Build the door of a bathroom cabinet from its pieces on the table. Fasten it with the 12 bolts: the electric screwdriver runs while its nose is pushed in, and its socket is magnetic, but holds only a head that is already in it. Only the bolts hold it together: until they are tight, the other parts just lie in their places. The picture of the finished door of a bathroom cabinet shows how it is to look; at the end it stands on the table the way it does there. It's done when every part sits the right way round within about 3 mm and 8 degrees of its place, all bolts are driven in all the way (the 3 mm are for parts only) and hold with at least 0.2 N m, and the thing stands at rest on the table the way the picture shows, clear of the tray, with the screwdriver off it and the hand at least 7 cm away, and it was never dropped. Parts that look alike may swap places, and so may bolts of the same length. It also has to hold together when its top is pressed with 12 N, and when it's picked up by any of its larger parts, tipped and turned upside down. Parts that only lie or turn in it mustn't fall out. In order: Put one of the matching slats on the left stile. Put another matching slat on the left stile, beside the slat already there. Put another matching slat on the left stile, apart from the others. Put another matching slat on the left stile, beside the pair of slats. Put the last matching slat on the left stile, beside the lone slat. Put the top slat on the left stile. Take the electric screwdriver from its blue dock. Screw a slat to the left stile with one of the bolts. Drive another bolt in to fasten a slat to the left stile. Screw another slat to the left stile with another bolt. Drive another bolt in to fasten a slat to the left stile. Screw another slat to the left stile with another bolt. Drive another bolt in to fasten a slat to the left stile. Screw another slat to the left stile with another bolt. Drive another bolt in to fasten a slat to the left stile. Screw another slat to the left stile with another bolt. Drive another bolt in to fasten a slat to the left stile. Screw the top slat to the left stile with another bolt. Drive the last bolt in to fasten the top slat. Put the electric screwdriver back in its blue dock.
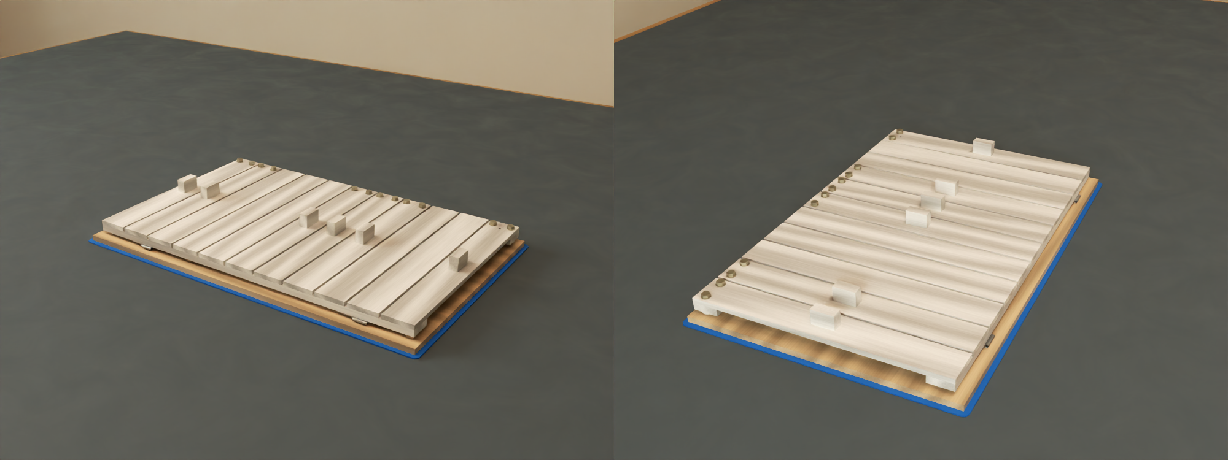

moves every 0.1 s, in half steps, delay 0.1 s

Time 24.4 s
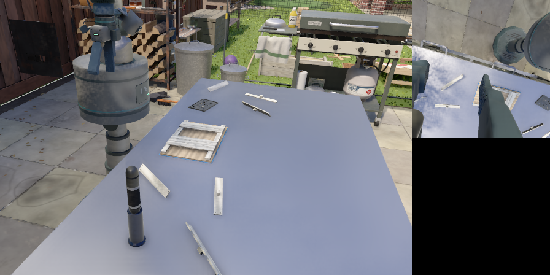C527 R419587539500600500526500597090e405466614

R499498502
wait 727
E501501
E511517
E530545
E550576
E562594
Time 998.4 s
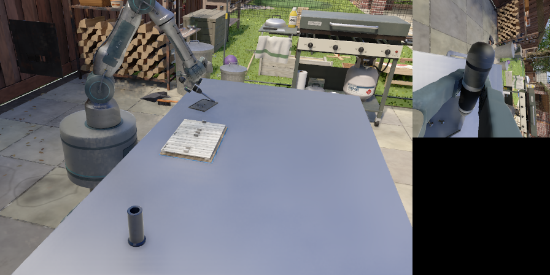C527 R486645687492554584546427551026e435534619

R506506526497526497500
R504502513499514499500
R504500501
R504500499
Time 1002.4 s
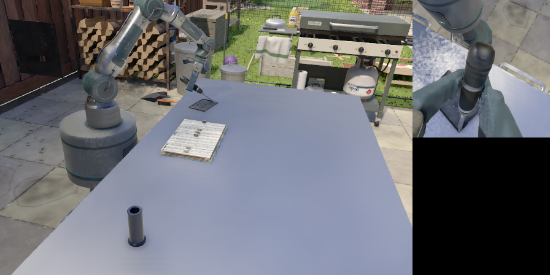C527 R482653685468593481499520598026e438544646

R497496488474482502500
R497496488473482503500
R498496488471482503500
R498496487471480502500
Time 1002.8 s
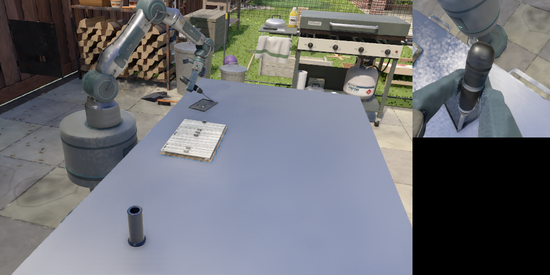C527 R482654683471587460486537592026e439549653

R499494487475482502500
hold
R500492494496498501500
R502490494
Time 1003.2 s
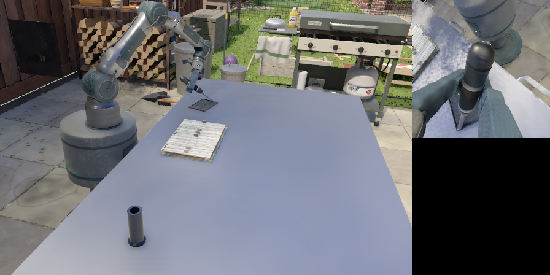C527 R482653681474580446477549584026e440553659

R503490497
R504490499
hold
R504492499
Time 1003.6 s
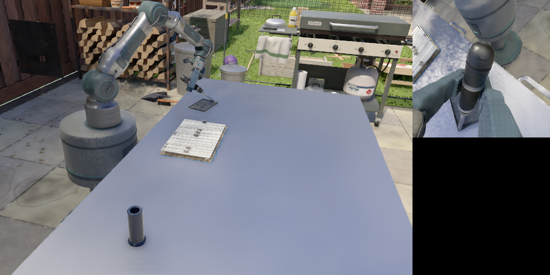C527 R483652681473579446477549584026e441553659

R500492500
R496490499
R492488499
R487482500
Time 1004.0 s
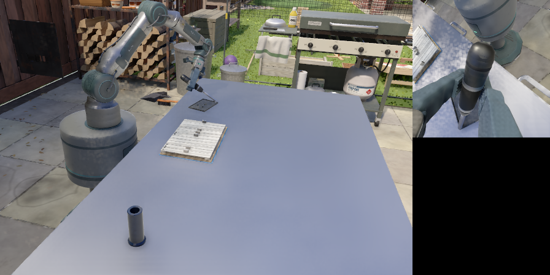C527 R483651681473580446477550584026e440553658

R487476502
R487474502
R491478501
R494486500
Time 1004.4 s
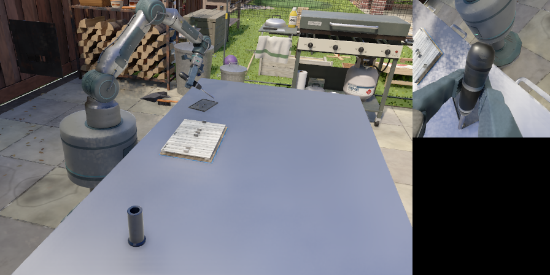C527 R480647681473580446477550584026e438551657

hold
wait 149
R499496497498498499500
R499502496492496499500
R500508494485492501500
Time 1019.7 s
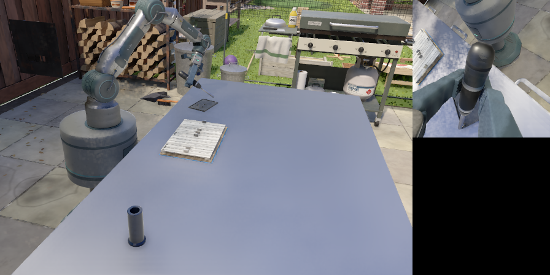C527 R480646681473579445477550584026e438550657

R500514494480488501500
R500516494478488502500
R500516496478488502500
R502514496478488501500
